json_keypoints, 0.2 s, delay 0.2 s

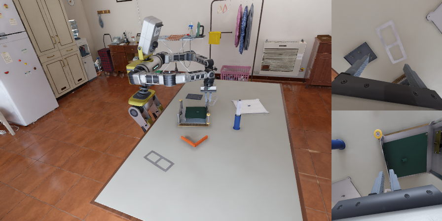R 554 -67 167, -1 0 -100, -97 -24 1, 16. L 493 226 145, -1 0 -100, 72 -69 -1, 97. Base. Camera 818 -1332 873, -38 77 -52, 92 39 -9
{"right": {"points": [554.7, -66.4, 287.5, 571.5, -62.5, 167.3, 536.2, -71.4, 167.6]}, "left": {"points": [495.2, 226.0, 264.9, 535.8, 185.7, 144.3, 451.2, 266.4, 145.6]}, "base": [0.0, 0.0, 0.000]}

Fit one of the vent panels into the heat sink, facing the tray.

{"right": {"points": [554.8, -66.4, 286.6, 571.5, -62.4, 166.5, 536.2, -71.3, 166.8]}, "left": {"points": [519.8, 226.4, 241.6, 575.8, 214.6, 121.0, 461.2, 237.7, 122.2]}}
